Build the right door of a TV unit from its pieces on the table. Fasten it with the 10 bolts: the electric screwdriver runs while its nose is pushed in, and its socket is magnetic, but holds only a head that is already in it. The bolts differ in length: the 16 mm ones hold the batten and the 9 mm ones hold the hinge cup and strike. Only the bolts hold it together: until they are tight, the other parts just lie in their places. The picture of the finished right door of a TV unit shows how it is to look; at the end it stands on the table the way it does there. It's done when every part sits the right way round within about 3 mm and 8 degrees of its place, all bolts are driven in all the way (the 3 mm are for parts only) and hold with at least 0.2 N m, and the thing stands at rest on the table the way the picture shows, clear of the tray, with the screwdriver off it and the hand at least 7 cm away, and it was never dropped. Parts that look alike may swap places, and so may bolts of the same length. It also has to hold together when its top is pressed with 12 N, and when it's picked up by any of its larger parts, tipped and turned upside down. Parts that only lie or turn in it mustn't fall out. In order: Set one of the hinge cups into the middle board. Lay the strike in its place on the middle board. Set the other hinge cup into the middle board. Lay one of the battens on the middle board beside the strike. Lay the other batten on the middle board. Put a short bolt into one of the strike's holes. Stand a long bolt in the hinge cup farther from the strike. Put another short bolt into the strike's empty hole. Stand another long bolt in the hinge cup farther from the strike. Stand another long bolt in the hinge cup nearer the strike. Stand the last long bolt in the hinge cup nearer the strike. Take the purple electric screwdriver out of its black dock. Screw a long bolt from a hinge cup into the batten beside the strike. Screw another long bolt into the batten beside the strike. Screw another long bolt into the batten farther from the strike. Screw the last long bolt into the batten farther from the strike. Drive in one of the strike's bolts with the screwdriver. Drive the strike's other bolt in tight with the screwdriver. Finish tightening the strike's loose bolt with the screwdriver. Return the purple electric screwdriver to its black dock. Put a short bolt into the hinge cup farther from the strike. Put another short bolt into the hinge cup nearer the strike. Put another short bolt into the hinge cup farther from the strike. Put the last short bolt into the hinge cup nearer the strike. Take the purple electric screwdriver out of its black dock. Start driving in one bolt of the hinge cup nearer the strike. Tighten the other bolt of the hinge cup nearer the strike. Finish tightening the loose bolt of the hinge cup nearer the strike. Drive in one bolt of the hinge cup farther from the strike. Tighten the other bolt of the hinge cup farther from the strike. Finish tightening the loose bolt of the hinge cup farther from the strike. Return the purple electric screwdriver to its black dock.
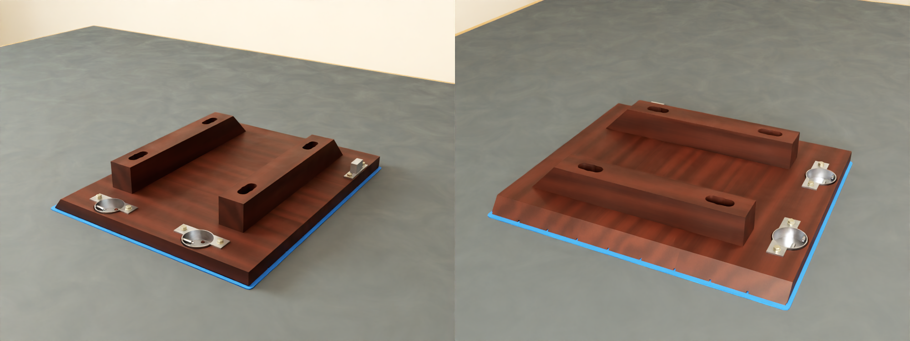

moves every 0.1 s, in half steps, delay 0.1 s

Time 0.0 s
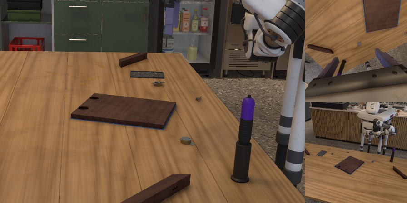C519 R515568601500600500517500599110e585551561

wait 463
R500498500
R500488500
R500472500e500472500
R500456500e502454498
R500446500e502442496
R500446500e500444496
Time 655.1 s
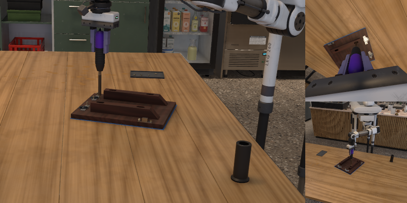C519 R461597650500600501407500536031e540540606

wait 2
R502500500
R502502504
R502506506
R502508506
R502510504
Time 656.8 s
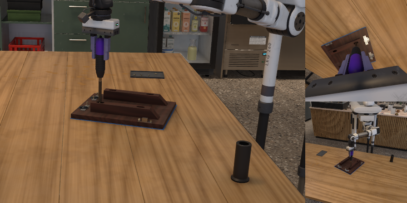C519 R462603651500600501407500536031e539542605

R500504500
R500504500
R500504500
R500502498
R500502498
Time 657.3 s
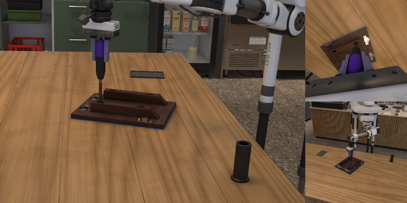C519 R462604651500600501407500536031e539543605

R500502500
R502504500
R502502500
R502504500
R500504500
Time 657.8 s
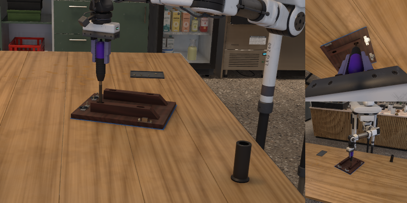C519 R462605651500600501407500536031e540544605

R500506500
R502504500
R502504500
R500502500
R498502500
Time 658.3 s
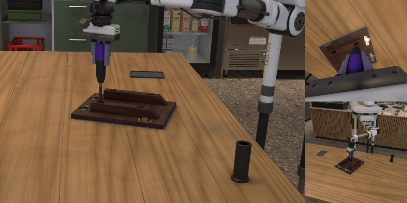C519 R462607651500600501407500536031e540544605

R500502500
R500502500
R500498500
hold
hold
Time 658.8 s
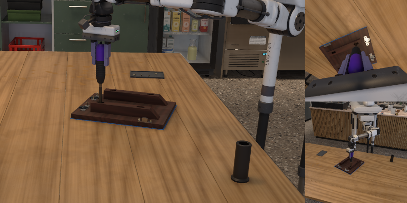C519 R462607651500600501407500536031e539545605

hold
hold
hold
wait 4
R500500500
R502506502
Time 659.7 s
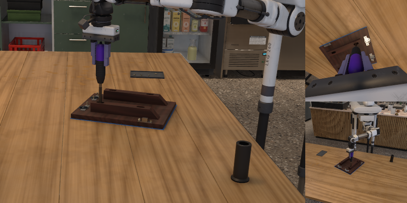C519 R462607651500600501407500536031e539545605

R502512502
R500514502
R500512500
R500512500
R500514500
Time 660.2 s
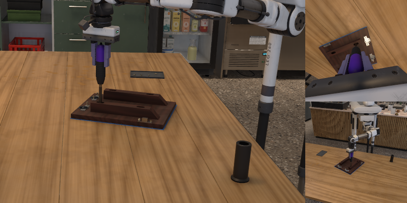C519 R462608651500600500407500536031e539545605

hold
R500514500
hold
R500516500
hold
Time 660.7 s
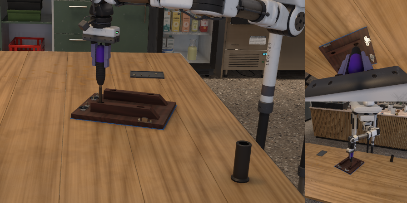C519 R462609651500600500407500536031e539545605

hold
R500516500
hold
hold
R500516500
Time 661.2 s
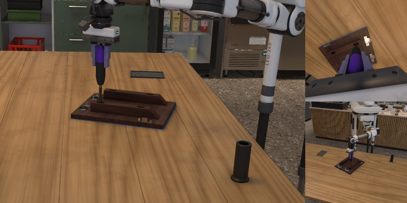C519 R462609651500600500407500536031e539545605

hold
hold
R500516500
hold
hold
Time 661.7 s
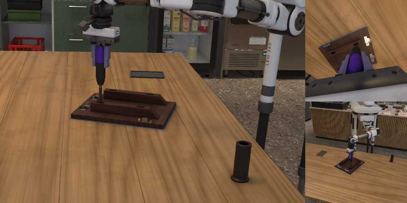C519 R462609651500600500407500536031e539546605

R500516500
hold
hold
R500516500
hold
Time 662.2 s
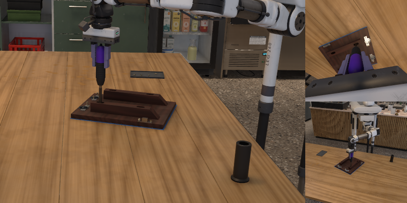C519 R462609651500600500407500536031e539546605

R500516500
hold
R500516500
hold
R500516500
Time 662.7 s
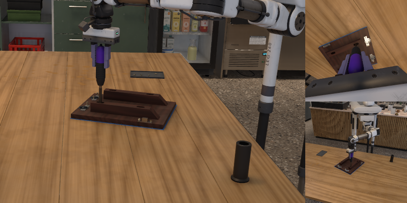C519 R462609651500600500407500536031e539546605

hold
R500516500
hold
R500516502
hold
